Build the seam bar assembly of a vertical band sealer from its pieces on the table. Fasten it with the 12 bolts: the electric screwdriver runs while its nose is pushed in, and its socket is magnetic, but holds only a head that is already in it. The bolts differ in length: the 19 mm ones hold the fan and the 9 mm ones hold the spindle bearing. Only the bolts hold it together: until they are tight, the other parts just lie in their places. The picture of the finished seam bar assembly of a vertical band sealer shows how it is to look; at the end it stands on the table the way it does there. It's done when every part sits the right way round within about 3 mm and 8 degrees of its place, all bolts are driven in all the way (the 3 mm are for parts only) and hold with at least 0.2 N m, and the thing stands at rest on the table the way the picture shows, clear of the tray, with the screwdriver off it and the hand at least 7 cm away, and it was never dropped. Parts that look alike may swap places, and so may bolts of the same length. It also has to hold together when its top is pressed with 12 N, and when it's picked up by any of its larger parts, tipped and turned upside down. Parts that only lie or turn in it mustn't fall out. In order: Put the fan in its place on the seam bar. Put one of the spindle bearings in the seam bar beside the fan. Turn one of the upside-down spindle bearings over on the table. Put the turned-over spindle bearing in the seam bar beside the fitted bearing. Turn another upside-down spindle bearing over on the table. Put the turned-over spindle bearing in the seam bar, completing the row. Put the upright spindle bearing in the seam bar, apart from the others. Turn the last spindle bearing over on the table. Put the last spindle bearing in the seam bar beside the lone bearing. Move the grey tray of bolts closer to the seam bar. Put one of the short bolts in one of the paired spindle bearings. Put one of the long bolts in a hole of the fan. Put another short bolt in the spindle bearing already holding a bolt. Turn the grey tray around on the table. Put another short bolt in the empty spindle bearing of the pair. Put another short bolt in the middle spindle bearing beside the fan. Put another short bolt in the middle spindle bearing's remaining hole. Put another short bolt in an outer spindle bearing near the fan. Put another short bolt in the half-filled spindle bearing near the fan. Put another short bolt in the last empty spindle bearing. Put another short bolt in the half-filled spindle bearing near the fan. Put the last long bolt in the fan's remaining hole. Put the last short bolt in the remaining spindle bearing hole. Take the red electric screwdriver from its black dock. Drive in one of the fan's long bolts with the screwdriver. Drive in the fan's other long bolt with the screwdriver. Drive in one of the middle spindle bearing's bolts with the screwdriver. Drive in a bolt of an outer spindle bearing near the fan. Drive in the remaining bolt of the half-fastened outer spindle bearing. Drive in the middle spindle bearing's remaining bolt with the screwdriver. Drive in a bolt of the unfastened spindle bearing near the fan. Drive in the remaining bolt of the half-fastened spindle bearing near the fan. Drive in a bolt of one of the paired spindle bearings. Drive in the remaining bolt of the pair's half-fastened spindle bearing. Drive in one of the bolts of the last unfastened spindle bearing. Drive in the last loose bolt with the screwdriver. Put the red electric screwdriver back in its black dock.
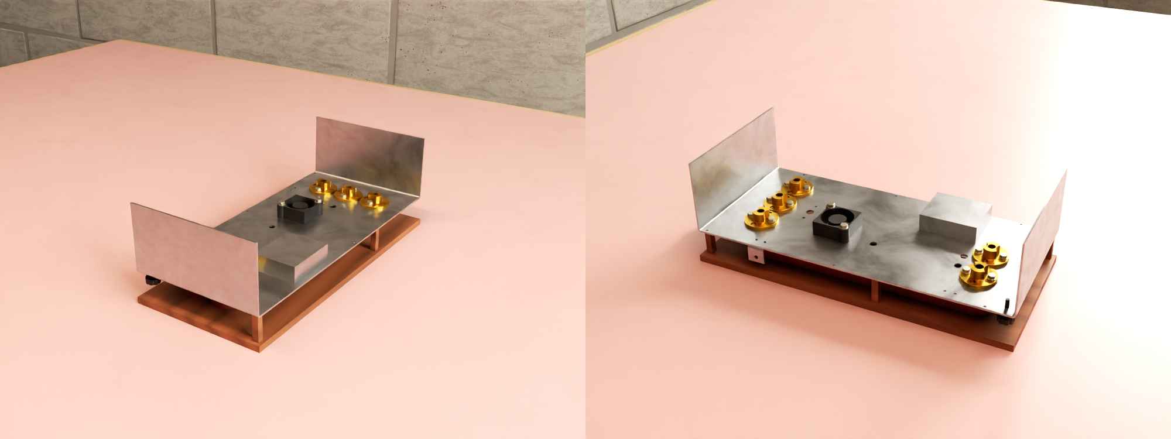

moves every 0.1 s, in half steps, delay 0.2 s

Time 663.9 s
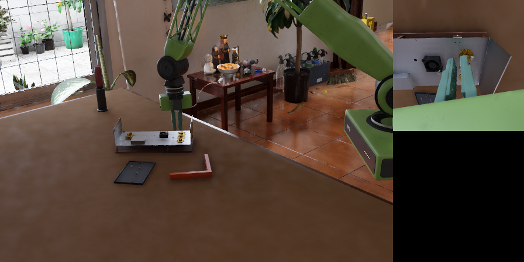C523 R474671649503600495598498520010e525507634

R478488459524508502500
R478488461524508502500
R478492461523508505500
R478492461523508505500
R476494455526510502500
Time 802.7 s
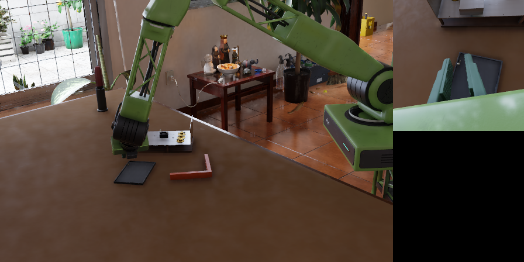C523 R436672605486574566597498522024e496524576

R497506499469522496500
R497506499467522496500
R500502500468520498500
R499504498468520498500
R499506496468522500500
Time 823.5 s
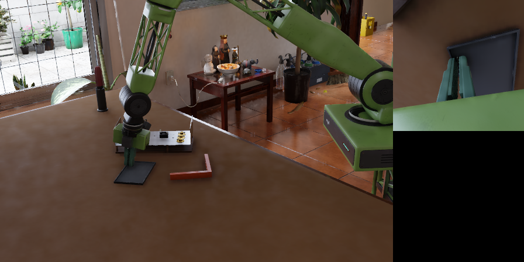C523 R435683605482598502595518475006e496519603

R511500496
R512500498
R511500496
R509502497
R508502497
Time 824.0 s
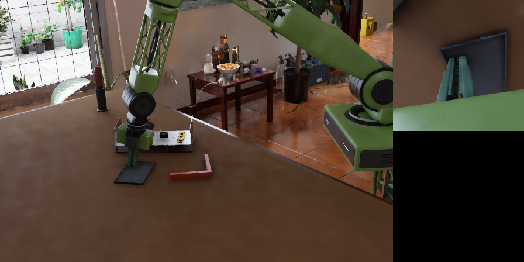C523 R438683604482598502595518475006e497517602

hold
hold
hold
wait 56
R500502500500500500506
hold
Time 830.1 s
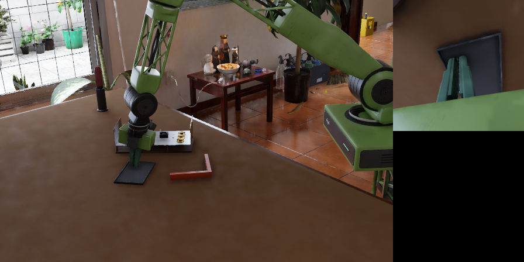C523 R439683604482598502595518475006e497517602

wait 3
R500500500
hold
R502496499
R502490499
R502482499503502497500
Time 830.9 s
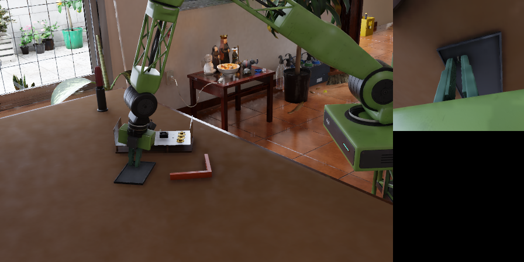C523 R439683604482598502595518475012e497517602

R500478500509502495500
R500474500514504493500
R501470504518504492500
R501466504522506490500
R502466506526506489522
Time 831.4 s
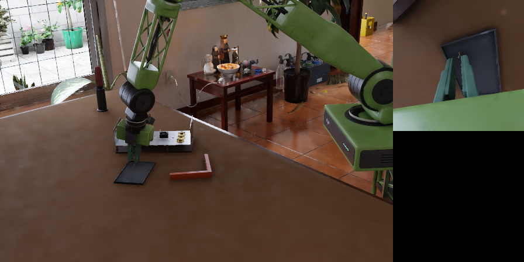C523 R439677604487599511596515475012e500514598

R503468503530506488500
R503468503529506486500
R505472502529508486500
R503474503529508486500
R503478501529506486500
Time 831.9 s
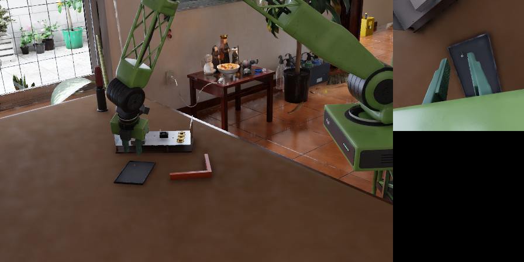C523 R440668604500594535595511472034e501513589

R503482501529504486500
R503488501529504486500
R503496501529504486500
R503502501529506486500
R503508501529504486500
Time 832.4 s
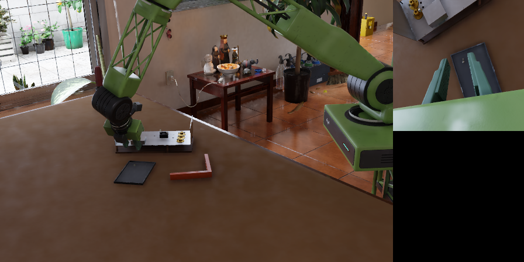C523 R441664604513581557595506470034e498520580

R503514501529504486500
R503516501529504486500
R501520502529502486500
R502524499529502486500
R502526499527502487500
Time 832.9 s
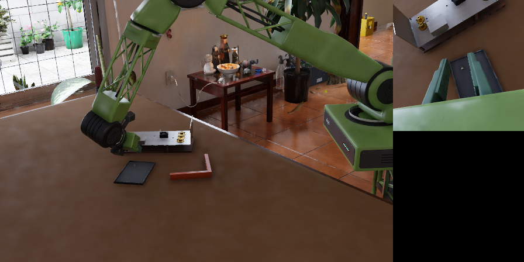C523 R441668604525561575595502467034e489536572

R501526502523502488500
R501522502518502492500
R500518500514502493500
R500512500509500495500
R500508500505500496500
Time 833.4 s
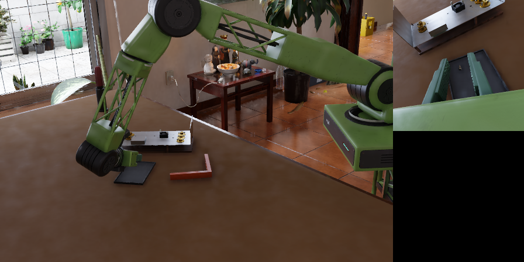C523 R441674604532543584594499466034e483552566

hold
R500504500
hold
hold
hold
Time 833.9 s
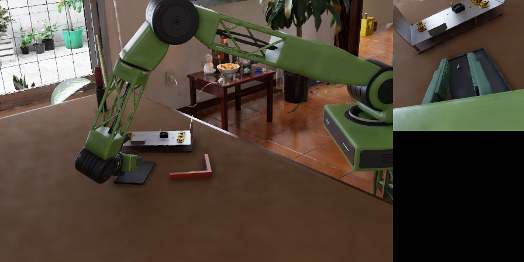C523 R441675604532541585594498466034e482554566

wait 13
R500500500500498500475
R498502501
R499504503498496501500
R498508505498492501500
R498506505498490501500
R496508506498488501500
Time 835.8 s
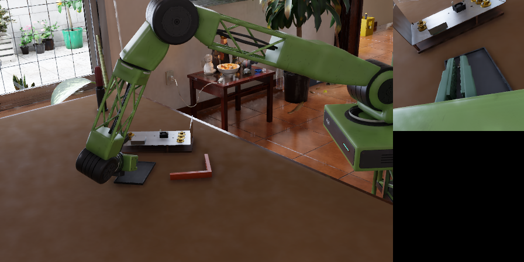C523 R441676604530542586595498468008e482554566

R496508508498490501500
R498510507500492500500
R499512503500494500500
R500510500
R502510499
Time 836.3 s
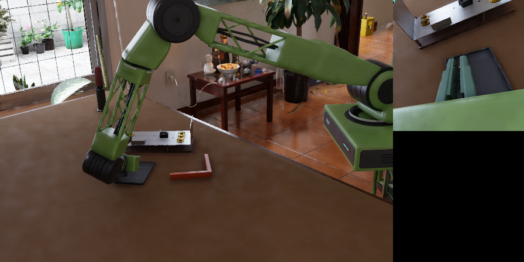C523 R440678606522542588597498476008e482554565

R501508502
R501504502
R499504503
R499504503500500500492
hold
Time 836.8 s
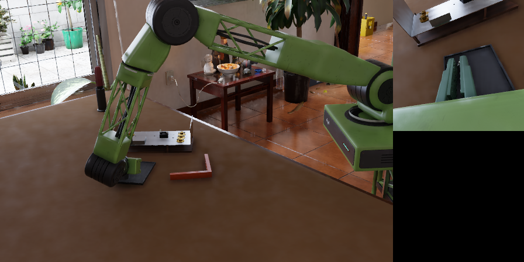C523 R440680606522542588597498477008e482555565

hold
hold
hold
hold
hold
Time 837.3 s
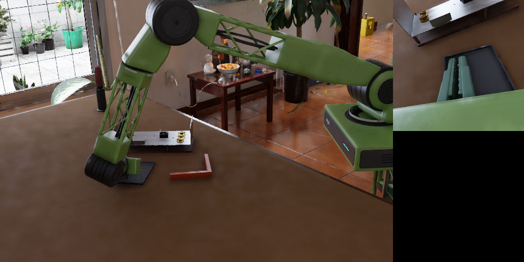C523 R440680606522542588597498477005e482555565

hold
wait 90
R500502500500500500514
R500502500500500500506
hold
hold
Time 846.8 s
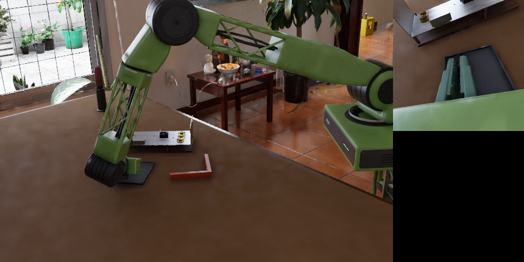C523 R440680606522542588597498477019e482555565

R501500502
R501496502
R500492500
R499482498500498500500
R499474498500494500500
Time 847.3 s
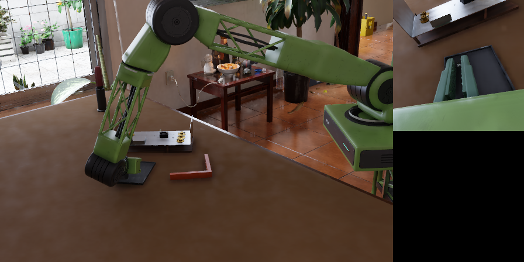C523 R440679606522542588597498477012e482554566

R501470497500488500500
R501470497500482500500
R501480496502478499500
R501492496502476499522
R498504494500478500500
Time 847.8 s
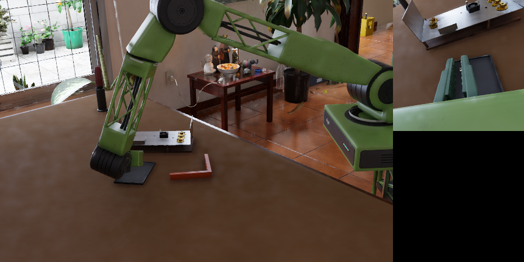C523 R440672605510542590599498489012e486546564

R499510496500482500500
R499516496502488499500
R499514498502494499500
R500508500
hold
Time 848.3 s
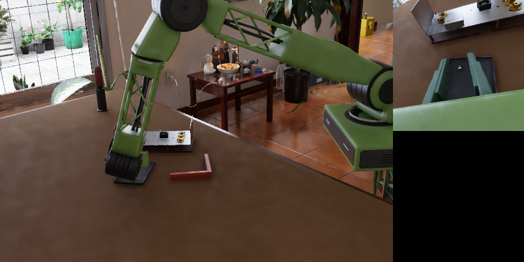C523 R440675604498541591600498503034e487546561

hold
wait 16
R500500500500500500476
R501502502
R499504503498502501500
R497508503498504501500
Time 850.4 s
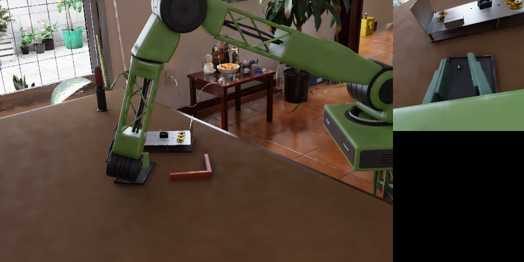C523 R440675604498541591600498503030e487546561

R496508506498504501500
R498510505498504501500
R498508505498504501500
R497510503
R497512503500502500500
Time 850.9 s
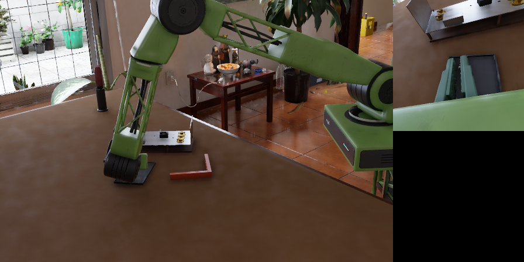C523 R440677606500542591600498500010e486548563

R498512501
R500510500
R501506502
R501504502
R501504502
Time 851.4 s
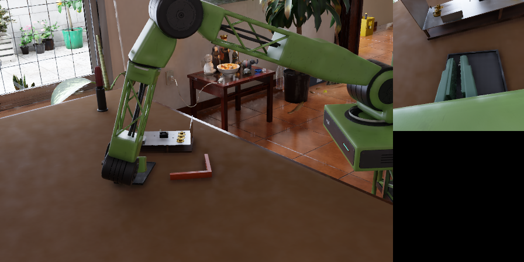C523 R439680606502542591600498499010e484550563

R501504502500500500495
R501504502500500500495
hold
hold
hold
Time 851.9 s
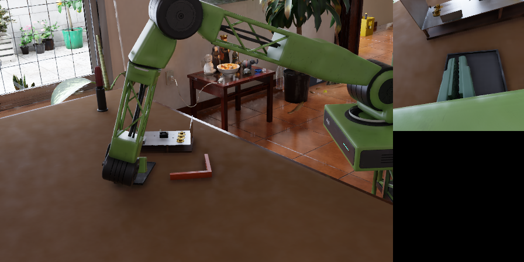C523 R439680606502542591600499499005e484550563

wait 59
R500500500
R500496500
R501490502497500499500
R500478506494502500500
R499466509490502501500
R497456516485504501500
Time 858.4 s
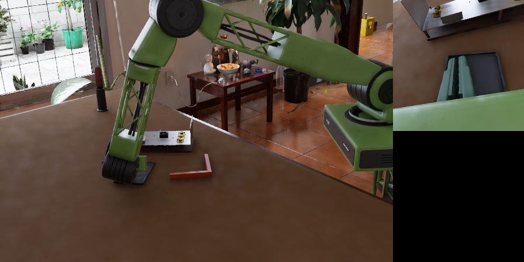C523 R439678607502544590600498499005e485547564

R496448520478506499500
R493440530473506501500
R493432536469508502500
R495438540465510502500
R495446542465508502500
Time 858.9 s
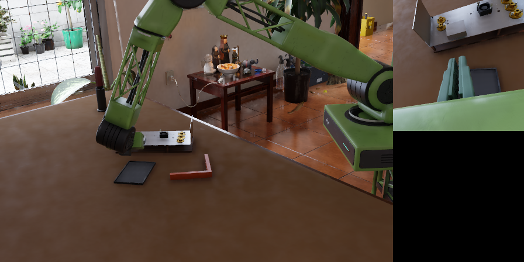C523 R438663614506561579600499494005e493528576

R494454544465508503500
R495460546465508503500
R496468550465508503500
R496476550465510503500
R494488551466510505500
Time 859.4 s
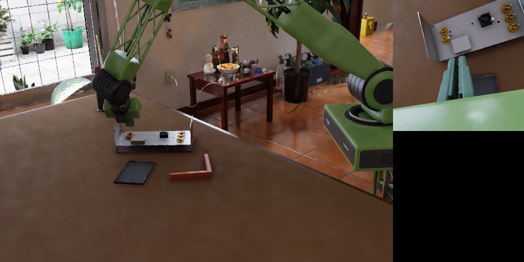C523 R437651626509583555599498487005e503510596

R492498551466508505500
R492508551466508505500
R493516549465508508500
R493528547465508508500
R494538544467508507500
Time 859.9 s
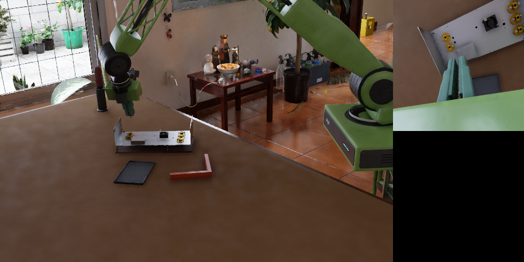C523 R435651640507596526598498479005e507505616

R493550542467508507500
R495554540469508508500
R495554535473508507500
R494554525477506508500
R498544518483504506500
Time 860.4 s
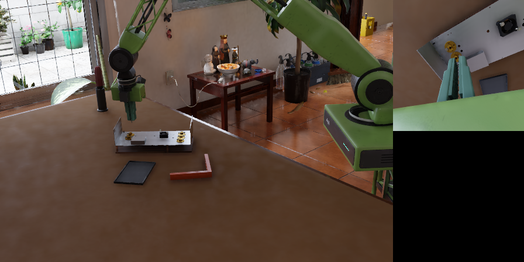C523 R434663651502600498596498473005e504512635

R499534511489504504500
R499520504492502503500
R501510502
hold
hold
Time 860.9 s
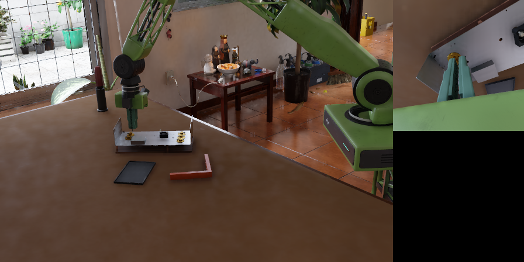C523 R433671654498599488595498470005e502517642

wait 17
R500502500
R500506500
R499510498
R499512498
R500510500
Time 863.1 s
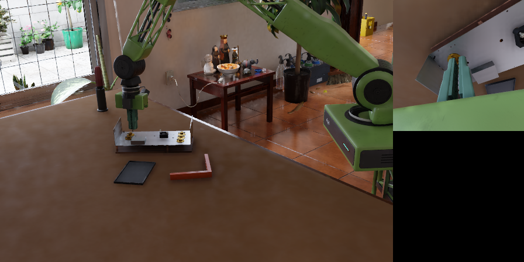C523 R433672654498599488595498470005e501518642

R500508500
R500506500
R498504501
R499504503
R501504502
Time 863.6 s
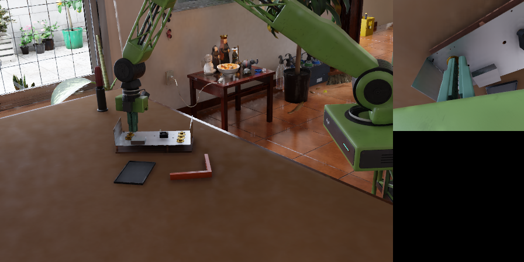C523 R433674654498599488596498470005e500519642

hold
R501506502
R501508502
hold
R501510502
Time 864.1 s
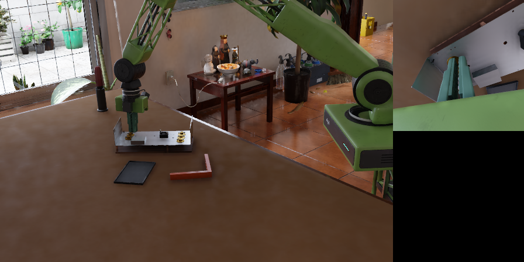C523 R433674654498599487596499470005e500519643

hold
hold
hold
hold
hold
hold
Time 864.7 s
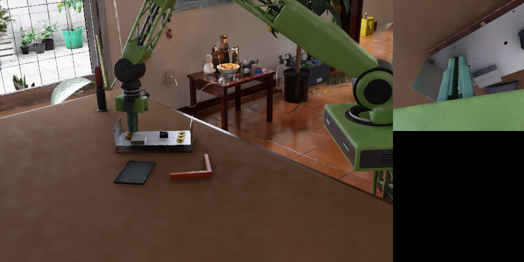C523 R433674654498599487595499470005e500519643

hold
hold
R501508502502500499500
hold
hold
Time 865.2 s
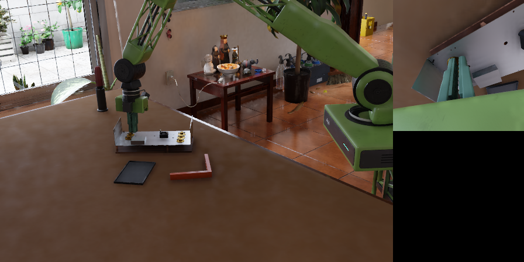C523 R433674654498599487595499470005e500519643

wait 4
R501506502
R501504502
R501502502
R501498502
hold
R502500499
hold
R500504500
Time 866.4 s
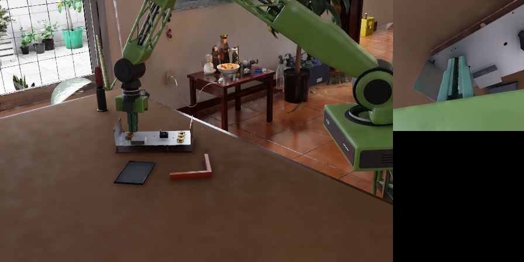C523 R433674655498599488595499470005e500519643

R500504500
R499504498
R499502498
hold
hold
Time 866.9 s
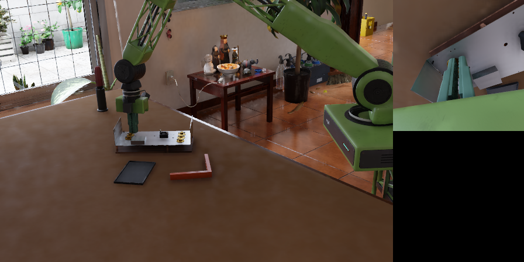C523 R433675654498599488595499470005e500519642

hold
hold
hold
hold
hold
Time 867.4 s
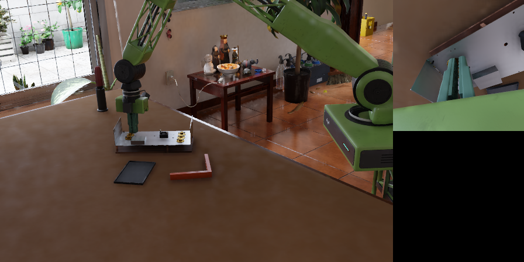C523 R433675654498599488595499470005e500519642

hold
hold
hold
hold
hold
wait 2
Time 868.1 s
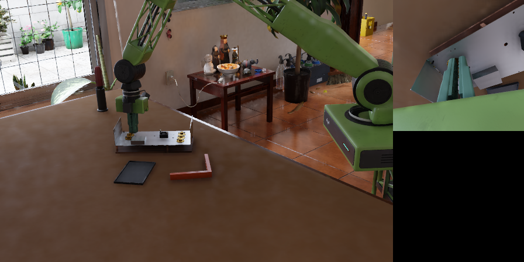C523 R433675654498599488595499470005e500519642

hold
hold
hold
hold
hold
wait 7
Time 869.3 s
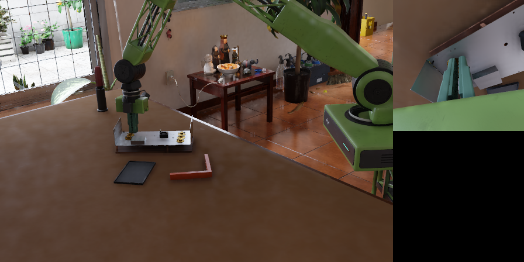C523 R433675654498599488595499470005e500519642

hold
hold
hold
hold
hold
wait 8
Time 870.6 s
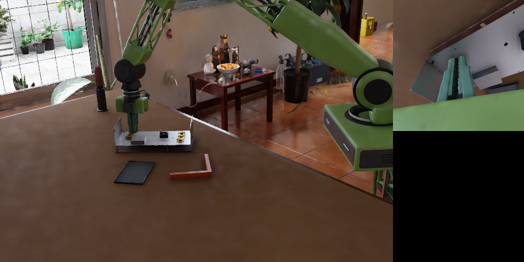C523 R433675654498599488595499470005e500519642

hold
hold
hold
hold
hold
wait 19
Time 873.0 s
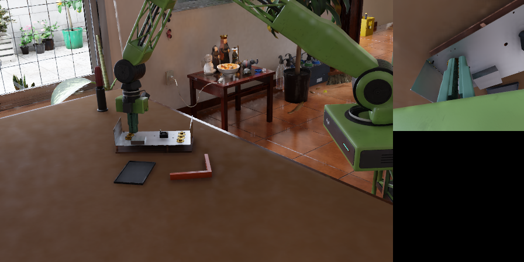C523 R433675654498599488595499470005e500519642

hold
hold
R499502498500500500504
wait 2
R500502500
R500498500
R500492500
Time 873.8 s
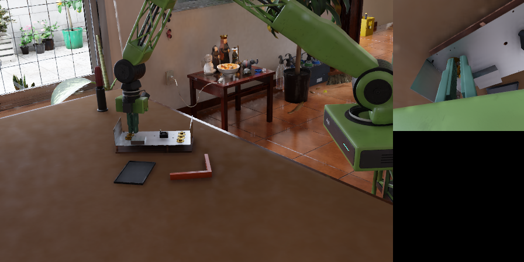C523 R433675654498599488595499470010e500519642

R498480501
R500464500
R500450500
R503442501
R501440502
